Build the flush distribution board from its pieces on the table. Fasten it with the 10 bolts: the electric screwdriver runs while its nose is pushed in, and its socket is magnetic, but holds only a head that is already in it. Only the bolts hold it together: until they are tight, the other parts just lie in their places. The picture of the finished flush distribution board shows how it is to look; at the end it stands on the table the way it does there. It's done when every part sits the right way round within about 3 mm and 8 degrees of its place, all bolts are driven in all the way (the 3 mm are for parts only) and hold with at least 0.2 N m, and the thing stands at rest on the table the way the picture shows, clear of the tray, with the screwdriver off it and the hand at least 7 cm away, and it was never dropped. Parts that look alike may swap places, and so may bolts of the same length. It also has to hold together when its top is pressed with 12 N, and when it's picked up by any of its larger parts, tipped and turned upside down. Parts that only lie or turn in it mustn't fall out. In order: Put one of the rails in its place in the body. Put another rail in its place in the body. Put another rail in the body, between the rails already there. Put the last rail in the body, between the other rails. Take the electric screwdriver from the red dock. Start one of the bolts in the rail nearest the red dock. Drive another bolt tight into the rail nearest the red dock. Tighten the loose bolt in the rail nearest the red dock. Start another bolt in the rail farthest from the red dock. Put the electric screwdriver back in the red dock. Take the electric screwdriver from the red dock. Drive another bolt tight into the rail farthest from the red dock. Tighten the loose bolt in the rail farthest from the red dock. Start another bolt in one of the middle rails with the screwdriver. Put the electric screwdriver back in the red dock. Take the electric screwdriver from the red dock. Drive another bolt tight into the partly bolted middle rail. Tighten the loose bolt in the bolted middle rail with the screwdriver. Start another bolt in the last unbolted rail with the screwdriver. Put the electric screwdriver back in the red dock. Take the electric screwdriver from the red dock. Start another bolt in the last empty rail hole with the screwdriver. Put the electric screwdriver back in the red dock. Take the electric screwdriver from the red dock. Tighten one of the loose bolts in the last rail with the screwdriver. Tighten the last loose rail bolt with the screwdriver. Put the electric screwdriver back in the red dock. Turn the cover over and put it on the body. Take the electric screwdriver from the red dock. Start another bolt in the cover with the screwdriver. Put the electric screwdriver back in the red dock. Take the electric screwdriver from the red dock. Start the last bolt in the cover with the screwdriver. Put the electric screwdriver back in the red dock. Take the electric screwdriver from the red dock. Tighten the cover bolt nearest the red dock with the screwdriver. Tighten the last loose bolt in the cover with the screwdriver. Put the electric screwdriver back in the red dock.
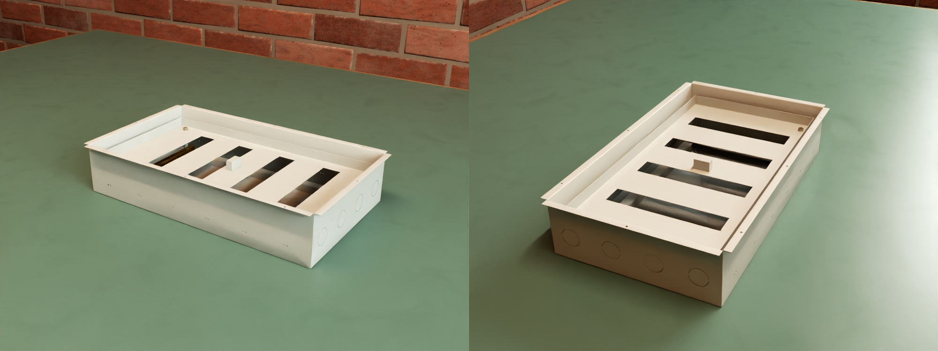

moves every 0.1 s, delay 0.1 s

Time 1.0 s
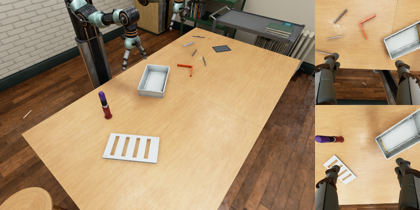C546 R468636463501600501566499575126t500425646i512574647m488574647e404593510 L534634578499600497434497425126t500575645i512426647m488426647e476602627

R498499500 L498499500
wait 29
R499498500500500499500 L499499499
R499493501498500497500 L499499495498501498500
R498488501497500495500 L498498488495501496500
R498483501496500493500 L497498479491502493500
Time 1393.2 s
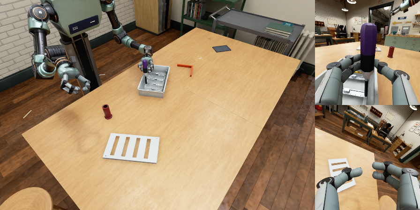C546 R418628394560535428446452431020t500481629i512518631m488518631e332656472 L477686516492503400400501508024t500521645i512479647m488479646e419677625

hold
hold
hold
hold
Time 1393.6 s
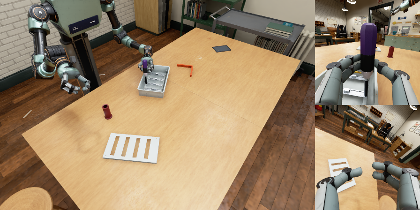C546 R418628394560535428446452431020t500481629i512518631m488518631e332656472 L477686516492503400400501508024t500521645i512479647m488479646e420677625

hold
hold
hold
hold
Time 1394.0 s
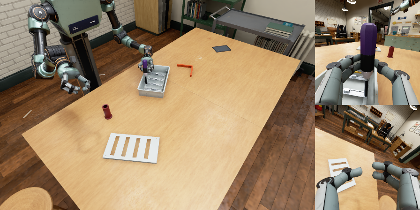C546 R418628394560535428446452431020t500481629i512518631m488518631e332656472 L477686516492503400400501508024t500521645i512479647m488479646e420677625

hold
L499501501
L499499501500499500500
L499498501500498500500
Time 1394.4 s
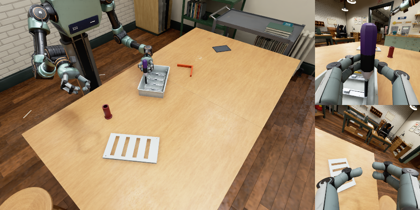C546 R418628394560535428446452431020t500481629i512518631m488518631e332656472 L477686516493503400400501507024t500521645i512479647m488479646e419677625

L499498501500497500500
L499498501500496500500
L499498501500497500500
hold
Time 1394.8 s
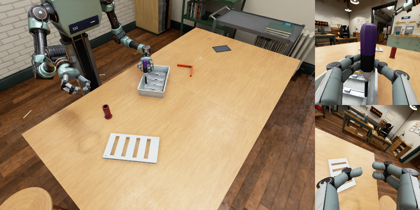C546 R419628394560535428446452431020t500481629i512518631m488518631e332656472 L477686516497503400400501503024t500521645i512479647m488479646e417678626

L500497500500502500500
L500497500500503500500
L500496500
L499495500499501500500
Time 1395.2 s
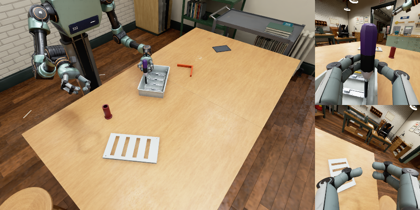C546 R419628394560535428446452431020t500481629i512518631m488518631e332656472 L477686516495504400400501505024t500521645i512479647m488479646e418678626

L499494501499501499500
L499496501500501499500
L499498501500501500500
hold
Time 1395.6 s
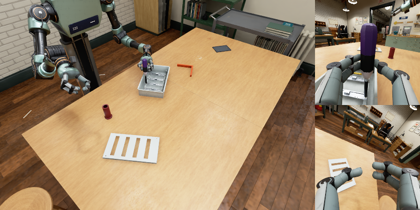C546 R418628395560535428446452431020t500481629i512518631m488518631e332656472 L477684516494503400400502506024t500521645i512479647m488479646e419677625

hold
hold
Lm500518493
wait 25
Li500520492
hold
hold
hold
hold
hold
hold
hold
hold
hold
hold
hold
hold
hold
L500498501
L501496500
L502494500
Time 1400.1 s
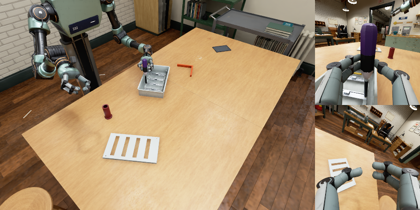C546 R419628394560535428446452431020t500481629i512518631m488518631e332656472 L477684516494503400400501507024t500521645i512479647m488479646e419677625

L508494500
L515494499
L524494497
L530496496
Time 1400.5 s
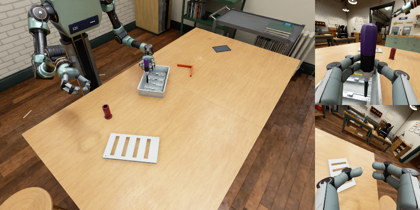C546 R419628394560535428446452431020t500481629i512518631m488518631e332656472 L480682515493503400400501507024t500521645i512479647m488479646e422677624

L534497495501500500500
L536498494
L535498494
L530499494
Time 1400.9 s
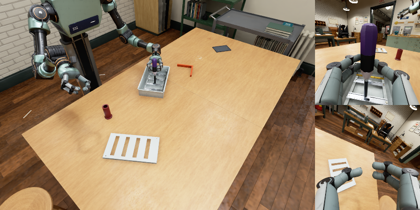C546 R419628394560535428446452431020t500481629i512518631m488518631e332656472 L495682512493504400400501507024t500521645i512479647m488479646e435673618

L523500496
L516501498
L509502500
L503501501
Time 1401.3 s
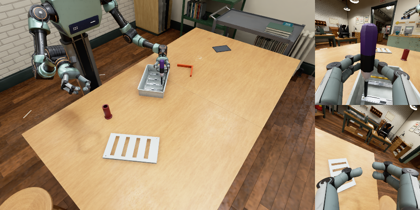C546 R419628394560535428446452431020t500481629i512518631m488518631e331656472 L506683510493504400400501507024t500521645i512479647m488479646e443668612

L500500501
hold
hold
hold
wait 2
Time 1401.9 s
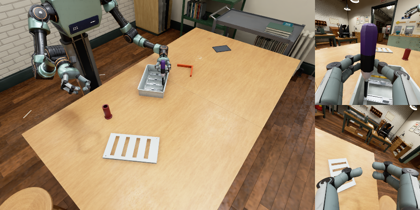C546 R419628394560535428446452431020t500481629i512518631m488518631e331656472 L507683510493504400400501507024t500521645i512479647m488479646e444668611

hold
hold
hold
hold
hold
hold
hold
hold
hold
hold
Lt500478491
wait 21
L498500501
L498501502
hold
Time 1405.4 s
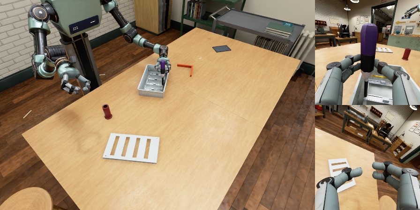C546 R419628394560535428446452431020t500481629i512518631m488518631e331656472 L507684510493504400400501507024t500521645i512479647m488479646e444668611

hold
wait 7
L500500501
L500501501
L500502501
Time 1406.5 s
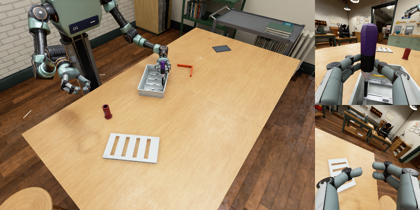C546 R419628394560535428446452431020t500481629i512518631m488518631e331656472 L507685510493504400400501507024t500521645i512479647m488479646e444668611

L499503501
L499504502
L499506502
hold
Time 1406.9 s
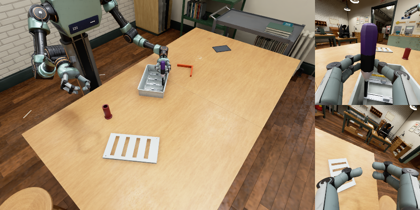C546 R418628395560535428446452431020t500481629i512518631m488518631e331656472 L507685510493503400400502507024t500521645i512479647m488480646e444668611

L499505501
hold
hold
hold
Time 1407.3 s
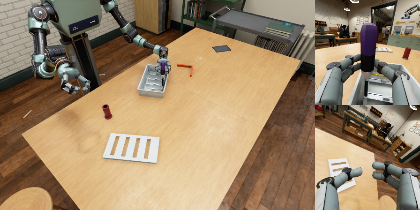C546 R418628394560535428446452431020t500481629i512518631m488518631e332656472 L507686510493503400400502507024t500521646i512479647m488480646e444668610

hold
hold
hold
L499504502
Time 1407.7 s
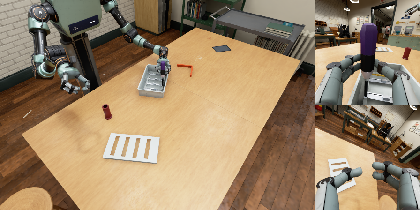C546 R418628395560535428446452431020t500481629i512518631m488518631e332656472 L507686510493503400400502507024t500521646i512480647m488480646e444668610

hold
hold
hold
hold
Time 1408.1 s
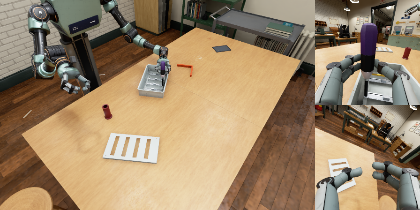C546 R418628395560535428446452431020t500481629i512518631m488518631e332656472 L507686510493503400400502507024t500521646i512480647m488480646e444668610

hold
L500503502
hold
hold
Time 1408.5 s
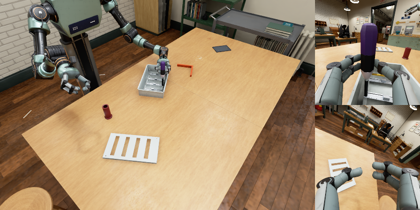C546 R418628395560535428446452431020t500481629i512518631m488518631e332656472 L507686510493503400400502507024t500521646i512480647m488480646e444668610

L499504502t500474489i500516495m500515495
L499504502i500517494
Lt500475489
Li500516495m500514495
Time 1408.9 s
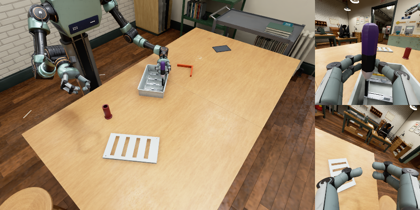C546 R418628395560535428446452431020t500481629i512518631m488518631e332656472 L508686510494503400400502506025t500523647i512481645m488482644e444668610

Lm500515495
Li500518494
Li500519493m500517494
hold
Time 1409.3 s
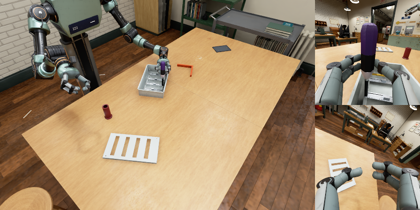C546 R418628395560535428446452431020t500481629i512518631m488518631e332656472 L507686510493503400400502507024t500521646i512480647m488480646e444668610

hold
hold
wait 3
L499501501
L499499501
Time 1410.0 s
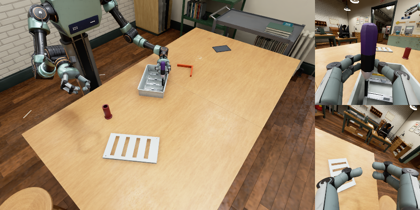C546 R418628395560535428446452431020t500481629i512518631m488518631e332656472 L507686510493503400400501507024t500521646i512480647m488480646e444668610

L499499501501498500500
L499498502501497500500
L498498501500496500500
L499498501500496500500
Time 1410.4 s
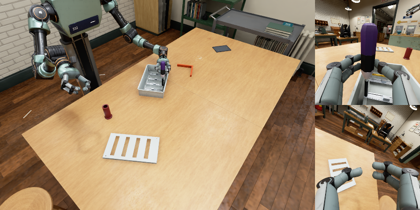C546 R419628394560535428446452431020t500481629i512518631m488518631e332656472 L507686510495504400400501505024t500521646i512480647m488480646e443669611

hold
L499497501500501500500
L500497500499503500500
L500496500499503500500
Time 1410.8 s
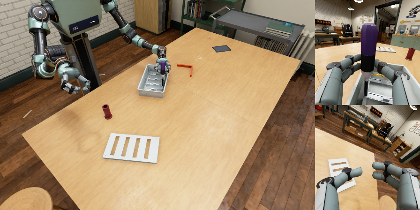C546 R419628394560535428446452431020t500481629i512518631m488518631e332656472 L507686510498505400400501502024t500521646i512480647m488480646e442669612

L499495500500502500500
L499494501
L499494501
L499497501
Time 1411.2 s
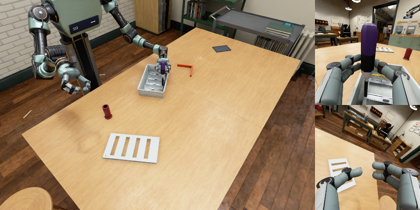C546 R419628394560535428446452431020t500481629i512518631m488518631e331656472 L507685510495504400400501505024t500521646i512480647m488480646e443668611

hold
L499498500
hold
L499498501
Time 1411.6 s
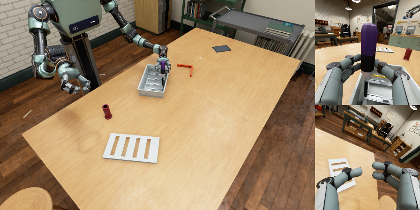C546 R419628394560535428446452431020t500481629i512518631m488518631e331656472 L507684510495504400400501505024t500521646i512480647m488480646e443668611

hold
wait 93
L499495501
L499491501
L499482501500501499500
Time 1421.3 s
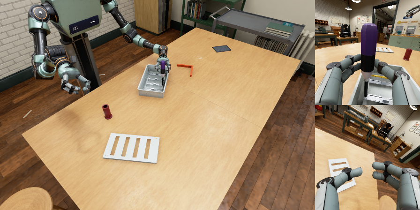C546 R419628394560535428446452431020t500481629i512518631m488518631e331656472 L507684510495504400400501505024t500521646i512480647m488480646e443668612

L500475500
L501467499500500499500
L501465498500500498500
L501470499500500499500
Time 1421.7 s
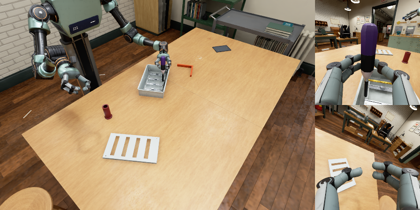C546 R419628394560535428446452431020t500481629i512518631m488518631e331656472 L508674510495505400400502506024t500521646i512480647m488480646e444668613

L500478501
L498488503499500501500
L497495504499500502500
L497498503
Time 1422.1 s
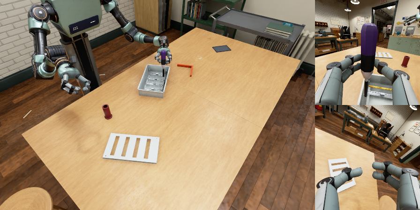C546 R419628394560535428446452431020t500481629i512518631m488518631e331656472 L508665509494505400400502506024t500521646i512480647m488480646e445667614

hold
hold
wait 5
B500499500
B498492500
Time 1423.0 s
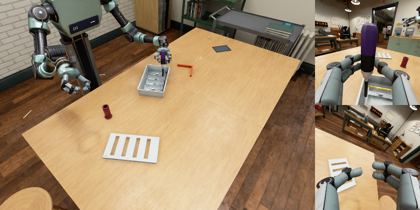C546 R419628394560535428446452431020t500481629i512518631m488518631e331656472 L507665510494504400400501506024t500521646i512480647m488480646e445668615

B496481500
B493468500
B491458500
B489449500
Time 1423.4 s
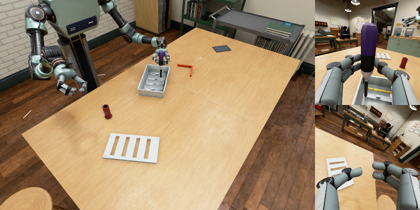C546 R414627391560535428446451431020t500481629i512518631m488518631e325656467 L502665506494504400400501506024t500521646i512480647m488480646e439668610

B488443500
B487438500
B487438500
B487440500
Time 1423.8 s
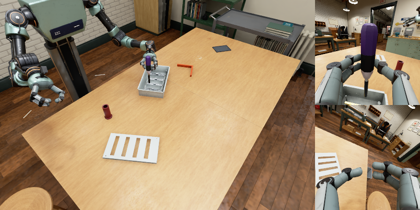C546 R393628375560535428446452431020t500481629i512518631m488518631e305656452 L481665490494504400400501506024t500521646i512480647m488480646e419668595

B487442499
B489447499
B490454500
B492465500
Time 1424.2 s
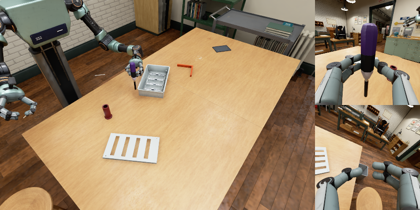C546 R371628359560535428446452431020t500481629i512518631m488518631e284656436 L460665474494504400400501506024t500521646i512480647m488480646e398668579

B495475500
B498487500
hold
hold
